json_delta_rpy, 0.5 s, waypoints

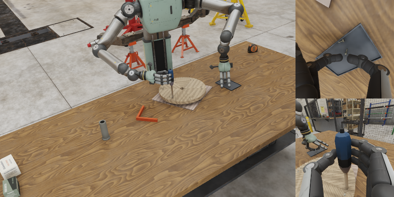R 624 -136 957, 50 87 -1, 87 -50 1, 25, tips 0 -23 145, 23 19 147, 0 19 146, -23 19 146. L 560 271 783, 13 1 -99, -89 44 -11, 8, tips 0 14 129, 23 -100 131, 0 -12 130, -23 -103 129. Base. Camera 2112 -591 1801, -83 17 -53, 27 96 -11

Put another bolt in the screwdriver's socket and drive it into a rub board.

{"right": {"position": {"x": -11.1, "y": 18.6, "z": 52.2}, "rotation": {"roll": 3.8, "pitch": 3.4, "yaw": -4.9}, "grip": 0.08, "thumb": {"thumb_x": 0.0, "thumb_y": 31.3, "thumb_z": -14.2}, "index": {"index_x": 0.0, "index_y": -17.2, "index_z": -6.2}, "middle": {"middle_x": 0.0, "middle_y": -18.9, "middle_z": -7.8}, "ring": {"ring_x": 0.0, "ring_y": -18.7, "ring_z": -7.7}}, "left": {"position": {"x": 0.2, "y": -0.3, "z": 0.1}, "rotation": {"roll": 0.1, "pitch": 0.0, "yaw": -0.2}, "thumb": {"thumb_x": 0.0, "thumb_y": 0.2, "thumb_z": 0.1}, "index": {"index_x": 0.0, "index_y": -3.6, "index_z": -3.6}, "middle": {"middle_x": 0.0, "middle_y": -0.1, "middle_z": -0.1}, "ring": {"ring_x": 0.0, "ring_y": 0.1, "ring_z": 0.1}}, "base": {"forward": -0.2, "left": 0.4, "turn_left": 0.0}}
